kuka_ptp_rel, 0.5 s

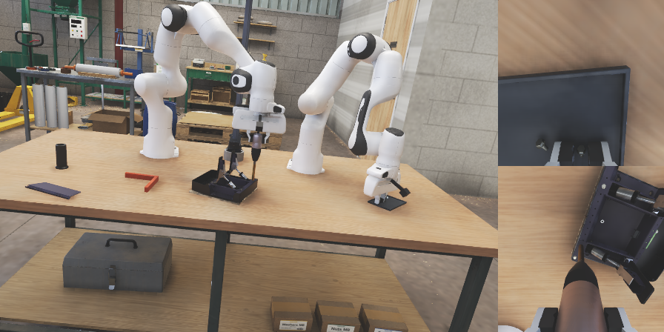R joints 46 14 6 119 -3 46 55, 425 94 212, 2 0 -100, -2 -100 0, 37. L joints -59 26 17 145 -37 12 -148, 414 608 16, 0 0 -100, 63 -78 0, 11. Camera 1781 46 527, -95 2 -30, -1 99 10

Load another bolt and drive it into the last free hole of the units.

R: GRIP(27.2)
L: PTP_REL {A1 0.41, A2 -0.76, A3 -0.67, A4 1.54, A5 -0.76, A6 -0.98, A7 0.73}
